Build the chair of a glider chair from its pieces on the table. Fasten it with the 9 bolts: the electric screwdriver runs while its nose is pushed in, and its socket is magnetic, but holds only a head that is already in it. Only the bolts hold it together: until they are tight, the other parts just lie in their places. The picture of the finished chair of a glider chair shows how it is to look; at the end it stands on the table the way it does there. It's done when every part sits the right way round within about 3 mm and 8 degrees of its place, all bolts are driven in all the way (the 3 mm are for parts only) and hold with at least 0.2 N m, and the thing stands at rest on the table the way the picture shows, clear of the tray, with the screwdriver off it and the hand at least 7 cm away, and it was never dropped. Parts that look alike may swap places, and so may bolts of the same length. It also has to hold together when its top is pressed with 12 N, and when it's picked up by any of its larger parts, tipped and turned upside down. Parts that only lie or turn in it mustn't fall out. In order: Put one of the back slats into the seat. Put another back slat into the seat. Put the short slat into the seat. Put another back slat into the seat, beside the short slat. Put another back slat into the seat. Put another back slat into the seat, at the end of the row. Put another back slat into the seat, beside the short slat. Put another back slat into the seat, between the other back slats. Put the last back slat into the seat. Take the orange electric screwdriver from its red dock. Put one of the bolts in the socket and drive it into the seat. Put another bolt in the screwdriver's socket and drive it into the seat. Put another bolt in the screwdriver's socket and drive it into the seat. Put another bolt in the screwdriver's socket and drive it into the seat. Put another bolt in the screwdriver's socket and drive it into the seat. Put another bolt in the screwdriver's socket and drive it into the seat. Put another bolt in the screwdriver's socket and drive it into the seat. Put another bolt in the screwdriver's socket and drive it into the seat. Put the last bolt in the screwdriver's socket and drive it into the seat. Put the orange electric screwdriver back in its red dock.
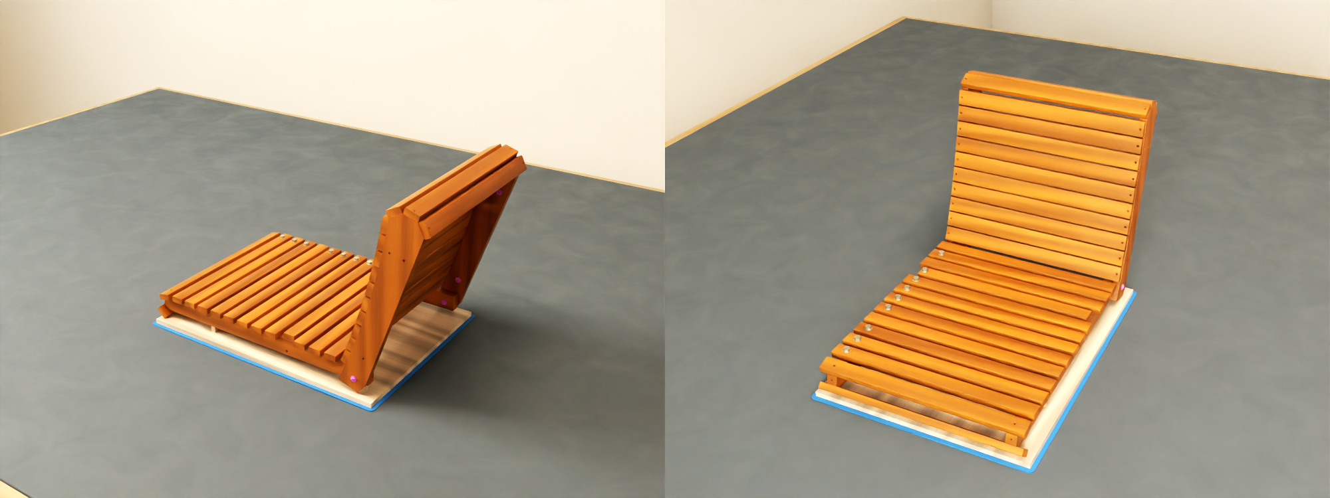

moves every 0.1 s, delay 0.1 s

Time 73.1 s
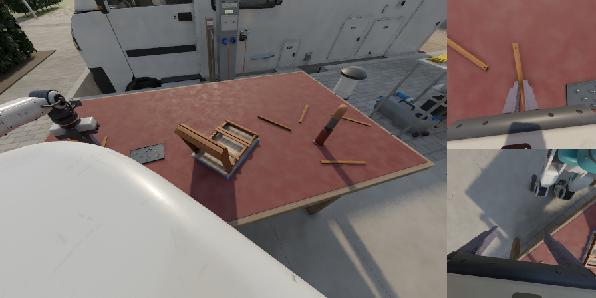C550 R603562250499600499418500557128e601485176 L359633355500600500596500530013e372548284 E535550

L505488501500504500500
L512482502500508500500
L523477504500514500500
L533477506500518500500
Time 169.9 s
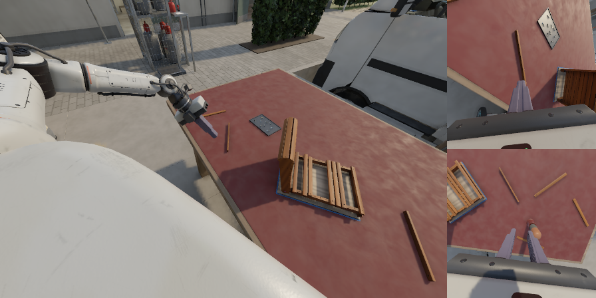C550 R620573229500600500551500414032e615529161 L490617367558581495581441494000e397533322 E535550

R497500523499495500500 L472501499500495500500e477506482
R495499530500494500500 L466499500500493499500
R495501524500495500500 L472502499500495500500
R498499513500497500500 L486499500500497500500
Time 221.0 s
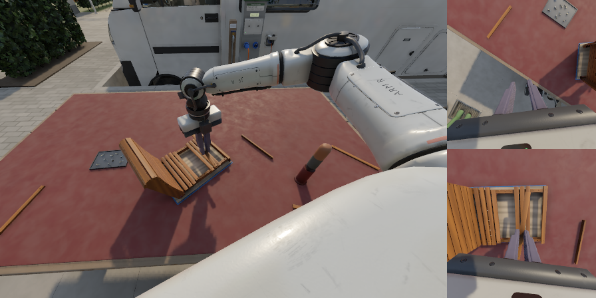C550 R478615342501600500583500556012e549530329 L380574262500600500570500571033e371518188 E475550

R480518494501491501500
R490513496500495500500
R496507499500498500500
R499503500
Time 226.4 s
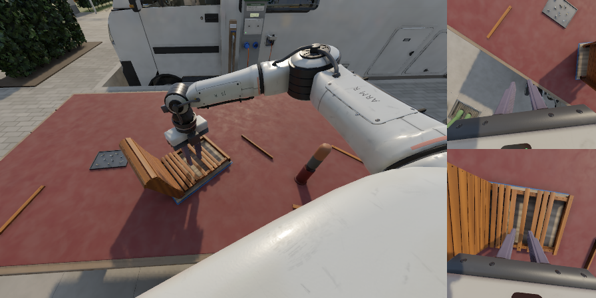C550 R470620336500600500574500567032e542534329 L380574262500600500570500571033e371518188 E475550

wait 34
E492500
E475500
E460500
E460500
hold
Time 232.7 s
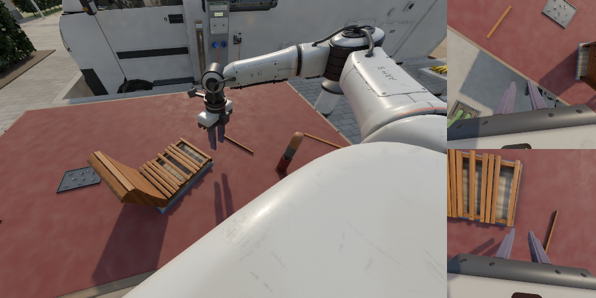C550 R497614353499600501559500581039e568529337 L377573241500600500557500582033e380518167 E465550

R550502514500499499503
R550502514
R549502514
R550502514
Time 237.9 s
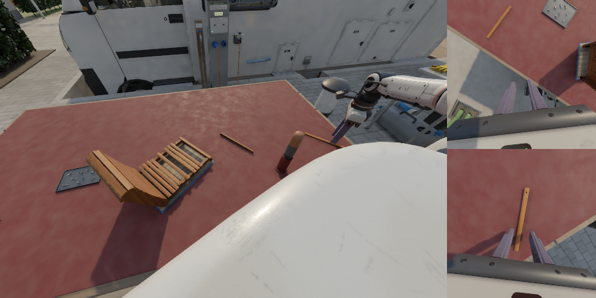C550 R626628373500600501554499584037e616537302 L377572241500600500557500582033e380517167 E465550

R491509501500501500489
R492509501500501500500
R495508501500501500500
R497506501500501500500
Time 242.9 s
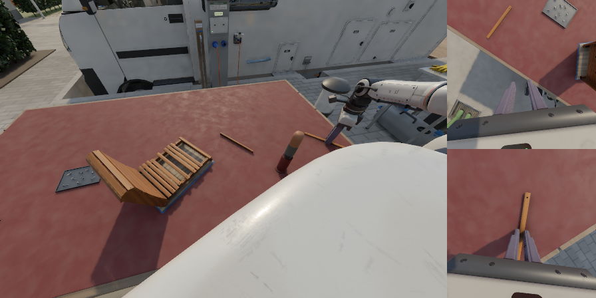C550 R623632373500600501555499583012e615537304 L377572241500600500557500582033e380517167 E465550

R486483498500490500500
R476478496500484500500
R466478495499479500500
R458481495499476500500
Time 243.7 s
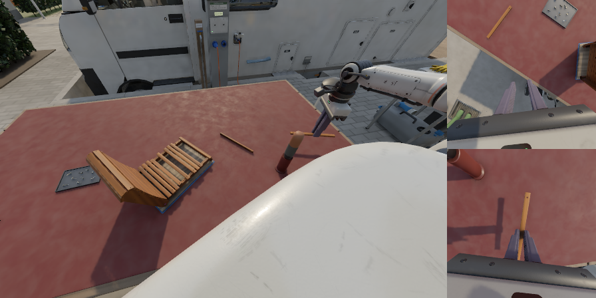C550 R595617371500600500500500600012e617536300 L377572241500600500557500582033e380517167 E465550

R450492496499474500500
R451492495499475500500
R450492494500475501500
R450494494500474501500
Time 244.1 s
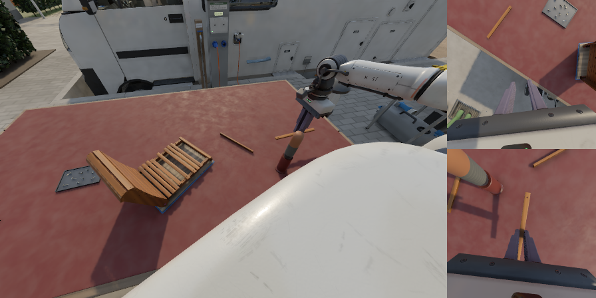C550 R573613368500600500462500593012e613536307 L377572241500600500557500582033e380517167 E465550

R450495494499474500500
R449495495499474500500
R449495495500474501500e478495524
R450496495500474501500
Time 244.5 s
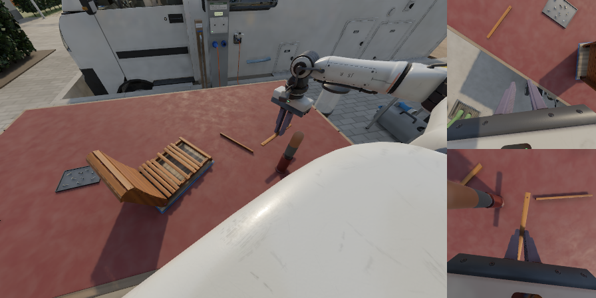C550 R554611366500600500433500574012e607535314 L377572241500600500557500582033e380517167 E465550

R450497496500474501500
R449498496500475500500e469496524
R449498496500475500500 Le500504500
R449499495500474501500e464495522
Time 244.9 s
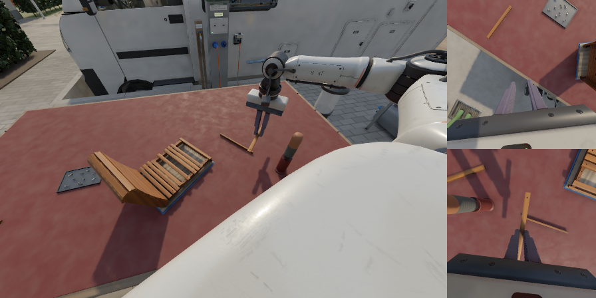C550 R529612364500600499408500538012e591537327 L377574241500600500557500582033e380519167 E465550

R451498495500474500500 Le501504500
R451496496500474501500e462492517
R452500495500474500500 Le501504500
R450499496501474501500e458495513
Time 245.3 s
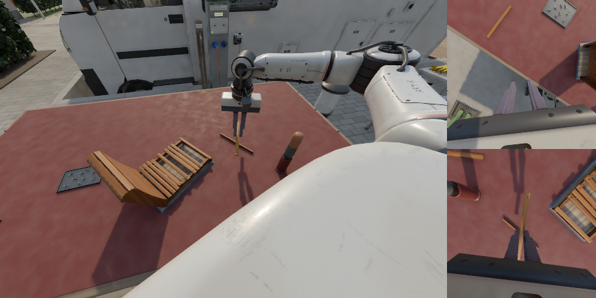C550 R510610362500600499400500504012e578534334 L377573241500600500557500582033e380518167 E465550

R451503495500475500500
R450501496500475501500
R451506494500474501500
R451507494501474501500
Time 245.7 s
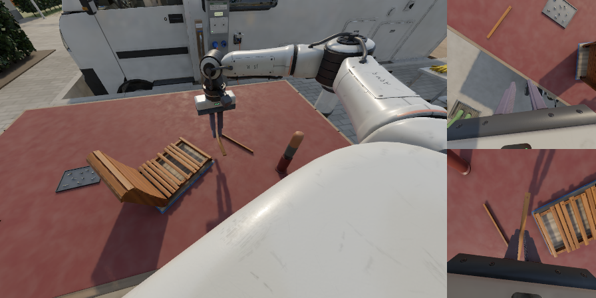C550 R488610360501600499406500466012e559532339 L377572241500600500557500582033e380517167 E465550

R453510495501475500500
R457515495500476500500
R465518497500479501500
R476519498501484501500
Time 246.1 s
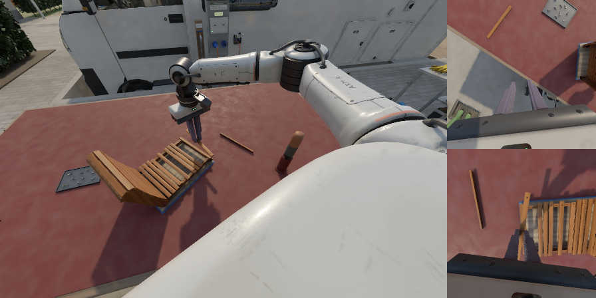C550 R468614358501600498426500433012e539536338 L377572241500600500557500582033e380517167 E465550

R486515499501490501500
R493509499500495501500
R497504500500498501500
hold
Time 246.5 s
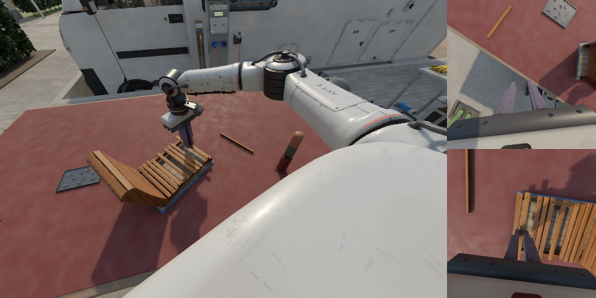C550 R460621357500600499438499421012e531539337 L377572241500600500557500582033e380517167 E465550

hold
hold
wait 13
R500501500
R500503500
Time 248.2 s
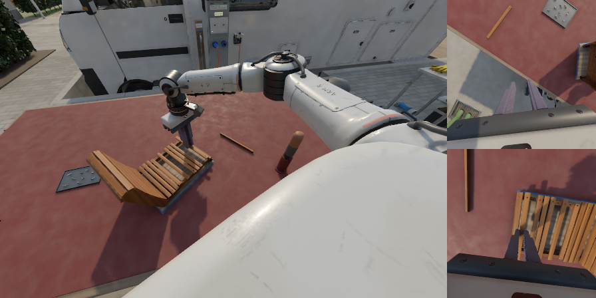C550 R460621357500600499438499421012e531540337 L377572241500600500557500582033e380517167 E465550

R500505499
R500507499
R501508499
R501506499
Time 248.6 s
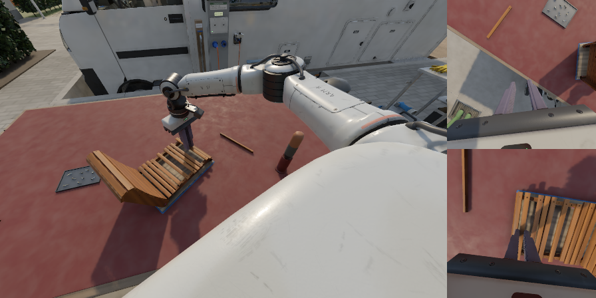C550 R460623356500600499438499421012e531541337 L377572241500600500557500582033e380517167 E465550

R500503500
hold
hold
hold
hold
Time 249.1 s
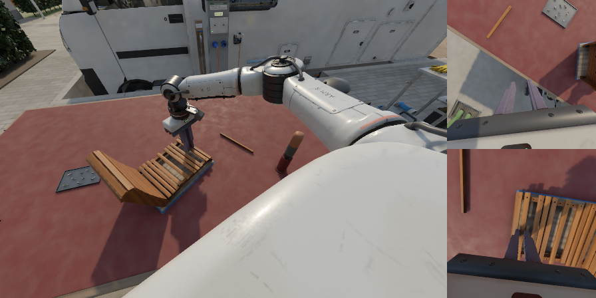C550 R460625356500600499438499421012e531541337 L377572241500600500557500582033e380517167 E465550

hold
hold
hold
R499500500
R499500500
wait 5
R500500500500500500514
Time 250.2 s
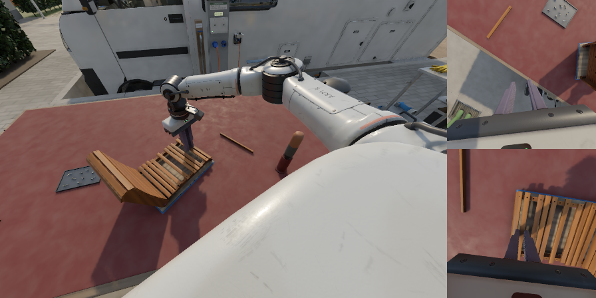C550 R460625356500600499438499421012e531541336 L377572241500600500557500582033e380517167 E465550

R500500500500500500505
hold
hold
hold
hold
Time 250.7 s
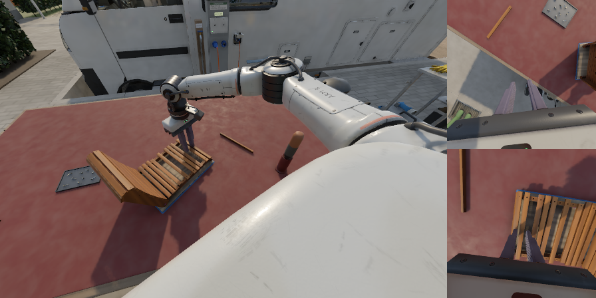C550 R460625356500600499438499421017e531541336 L377572241500600500557500582033e380517167 E465550

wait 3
R500499500
R500498501500500500509
R498493503
R496488504500500500515
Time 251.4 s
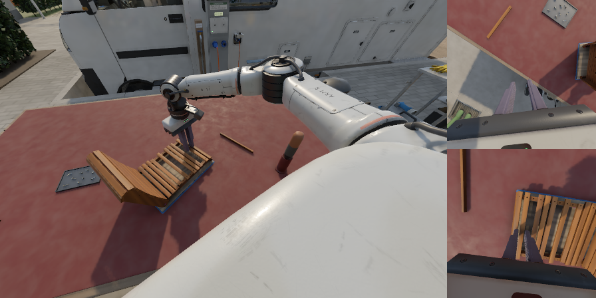C550 R460623357500600499438499421026e531541336 L377572241500600500557500582033e380517167 E465550

R494488504
R494491504
R496495502
R498497501
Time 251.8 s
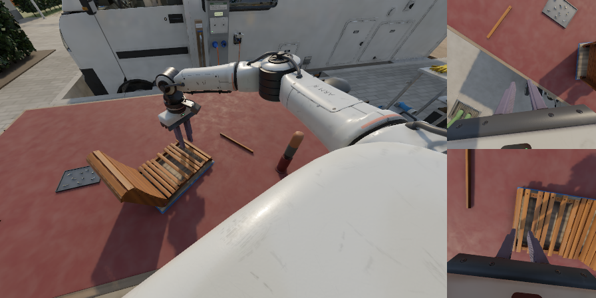C550 R457619358500600499438499421032e529539336 L377572241500600500557500582033e380517167 E465550

hold
hold
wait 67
R502499500
R505496500500503500500
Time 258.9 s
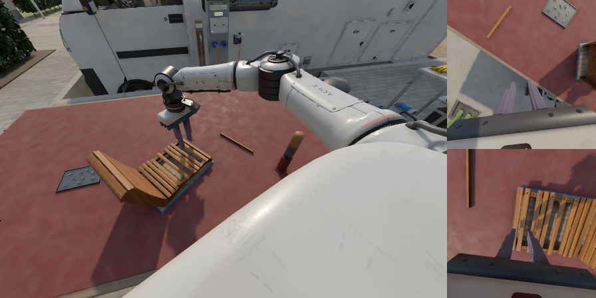C550 R458619358500600499439499421032e529539336 L377572241500600500557500582033e380517167 E465550

R511490500500507500505
R520482499500512500500
R528475499500517499504
R534468499500520499500e535479505
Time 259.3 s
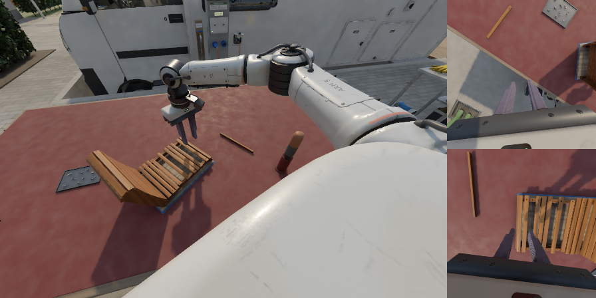C550 R464613358500600499428500430037e534536337 L377572241500600500557500582033e380517167 E465550

R537464499500522500500 Le500502500
R539463499499524500500e540481500
R541465498499524499500
R539463498499524499504
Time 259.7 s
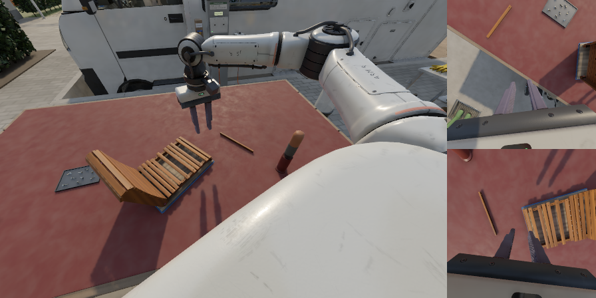C550 R480597358500600500409500458036e551528339 L377572241500600500557500582033e380517167 E465550

R539465498499524499500
R539464499499523500500
R539464500499523500500
R535468499499521499504
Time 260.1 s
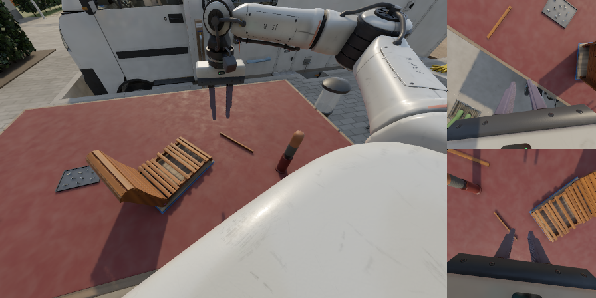C550 R497582358499600500400499492040e567522336 L377572241500600500557500582033e380517167 E465550

R527475499499517499497
R518483499499512499500
R512490500499507499500
hold
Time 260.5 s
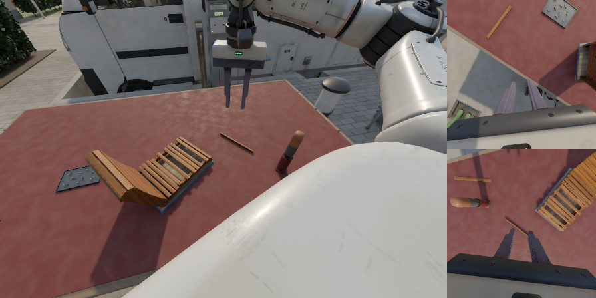C550 R508572357499600499401500515037e577520333 L377572241500600500557500582033e380517167 E465550

R501499501
hold
R500500500
hold
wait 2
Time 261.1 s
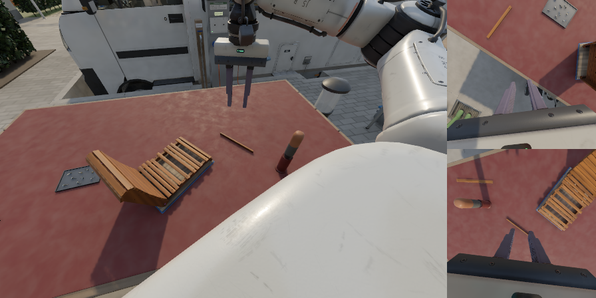C550 R509571357500600499401500516037e577520332 L377572241500600500557500582033e380517167 E465550

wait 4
B495500500
B483500500
B470500500
B465500500
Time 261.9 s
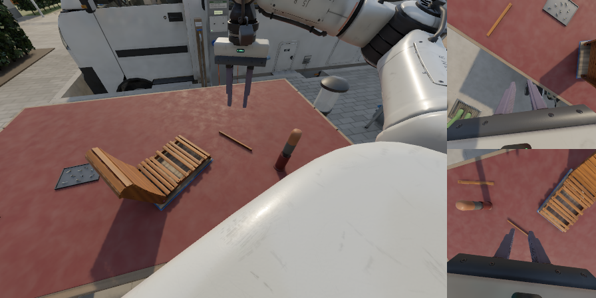C550 R509572357500600498401501516037e578519332 L377572241500600499557500582033e380517167 E465550

B473500500
B488500500
R497502502500500500500 L498501501 B499500505
R493502502500499500500 L498501496500499500500 B502500513
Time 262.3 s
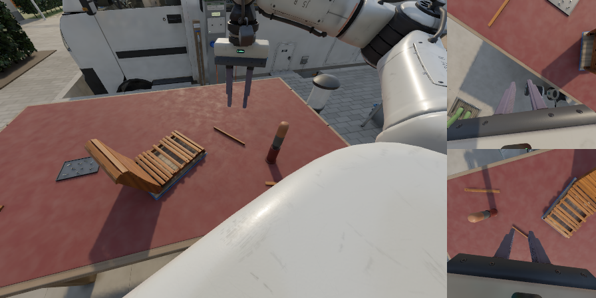C550 R508571357500600499401500516037e577520333 L377572241500600500557500582033e380517167 E465550

R488500500500498500500 L498500488500498500500 B501500522
R483499498500497500500 L498500484500497500500 B500500530
R481500499500496500500e484493504 L497500484500496500500 B500500538
R482500500500496500500 L497500483500496500500 B500500546
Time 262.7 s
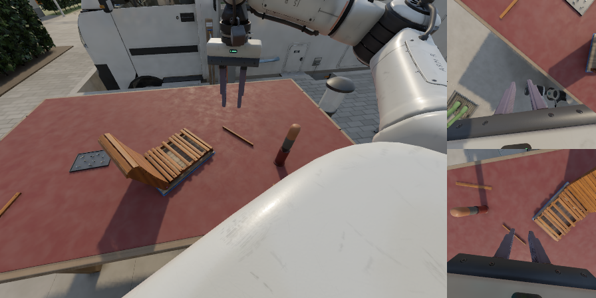C550 R502572357500600499401500512037e572518334 L376572235500600500553500585033e381521161 E465550

R483499499501496500500 L498500483500496500500 B500500554
R483500498501497500500 L499501483500497499500 B500500560
R484500498500497500500 L498500485499497500500 B500500565
R486500499500497500500 L498500487499497500500 B500500570
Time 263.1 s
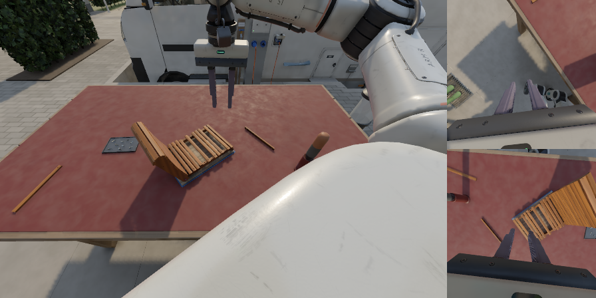C550 R495572357500600499400500507037e570517334 L375572228501600500550499587033e381526160 E465550

R488500499500497500500 L499500489500497500500 B500500575
R489500499 L500500490500498500500 B500500578
R491500499501498500500 L500500491 B500500580
R494500499 L500500494499499500500 B500500581
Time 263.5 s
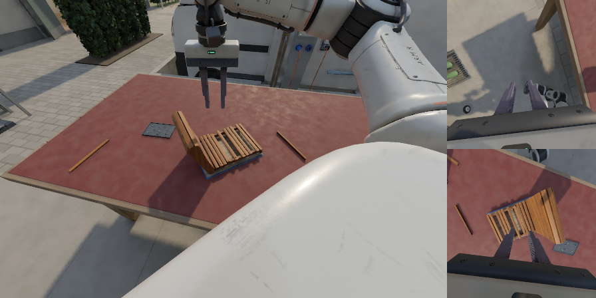C550 R490572356501600499400501503037e561517336 L375572223500600500546500589033e384531153 E465550

R496500499 L500500495 B500500582
R497500499 L500500497500499500500 B500500582
B500500581
R502499500 L500499501 B500500578
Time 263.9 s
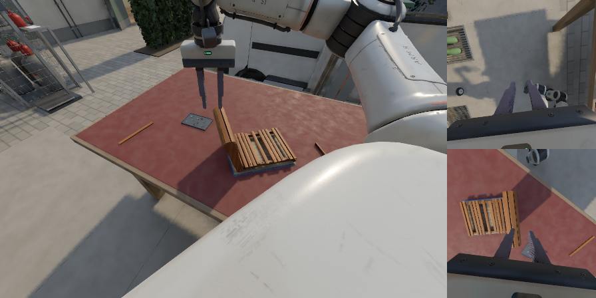C550 R489572356501600499400501502037e563517335 L375572222500600500545500589033e383532156 E465550

R505500501 L500499504499501500500 B500500574
R507500501500501501500 L501500506 B500500570
R508500501500502501500 L501500508500502500500 B500500565
R509500501500502500500 L501500509500502500500 B500500560
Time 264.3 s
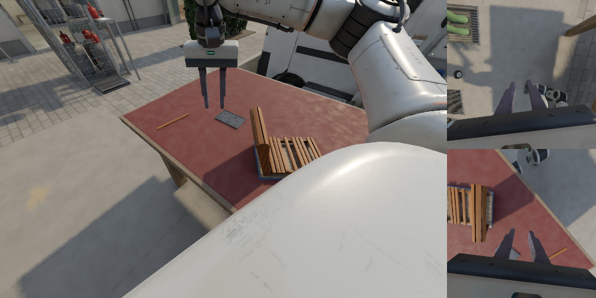C550 R491572356500600499400500503037e564517335 L375572224500600500546500589033e383530157 E465550

R511500502500502500500 L501500511500502500500 B500500553
R513500502500503500500 L501500512500503500500 B500500546
R515500502500503500500 L501500514500503500500 B500500538
R516500501500503500500 L501500515500503501500 B500500531
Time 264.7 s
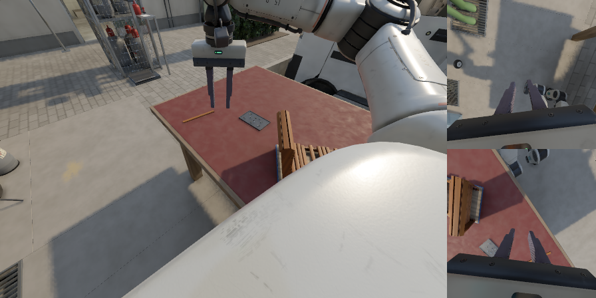C550 R497572357500600499400500508037e567518335 L375572230501600500550500587033e382526158 E465550

R517500501500504500500 L502500516500504500500 B500500522
R518500501500504500500 L503500517500504500500 B500500513
R519500501500504500500 L503500518500504500500 B501500505
R518500500499503500500 L503499517500503500500 B509500501
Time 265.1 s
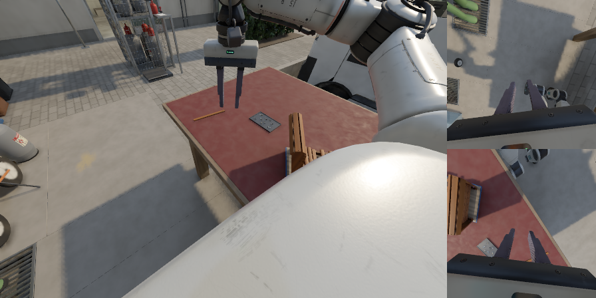C550 R503572357500600500401500513037e572519334 L376572236500600500554500584033e381522162 E465550

R514500500499502500500 L502499513500503500500 B524500500
R507501502500502500500 L500501509 B539500500
L498502506 B550500500
R501501501 L499501503 B555500500
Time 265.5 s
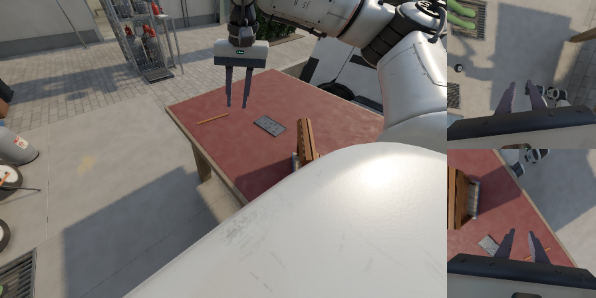C550 R508572357499600500401499516037e578520332 L377572241500600499557500582033e380518167 E465550

B555500501
R500500500 L500500499 B550500501
B541500500
L501499499 B527500500
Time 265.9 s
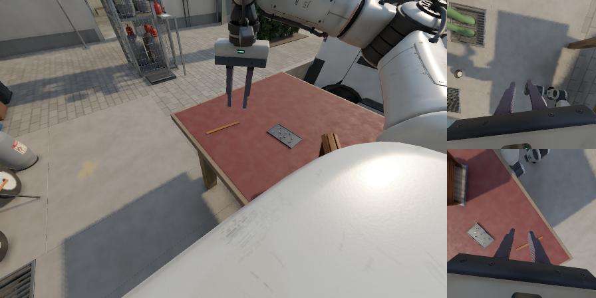C550 R509572357500600499401500516037e579520330 L377572241500600499557500582033e381518165 E465550

R502499499500500500500 B512500500
R502499498 L501499500 B501500497
R504499498 L501499502501501500500 B498500491
R509500500500502500500 L502500507500502500500 B499500484
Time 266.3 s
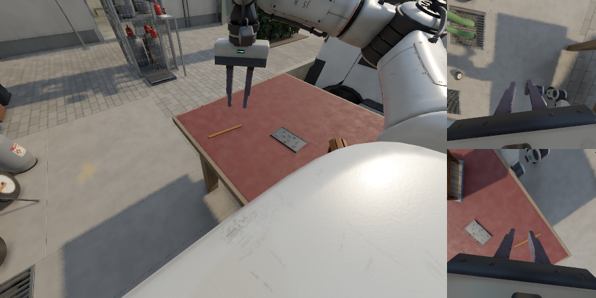C550 R509572357500600499401500516037e577520333 L377572241500600500557500582033e380518167 E465550

R512501501500503500500 L502500512500502500500e500490509 B500500478
R514501500500503500500e512500495 L503500514500503501500 B501500471
R515499499500503500500 L503499513500503501500 B501500465
R514499499500503500500 L504501513500503500500 B500500458
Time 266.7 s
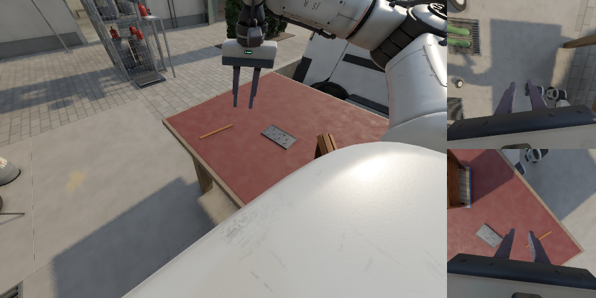C550 R515572357500600499402500521037e583521330 L378572247500600499561501579033e379514172 E465550

R514501499500503500500 L503501513500503500500 B500500453
R514500499500503500500 L503499512500503500500 B500500447
R513500499 L503500512501503500500 B500500442
R512500499500502500500 L503500512501502500500 B500500437
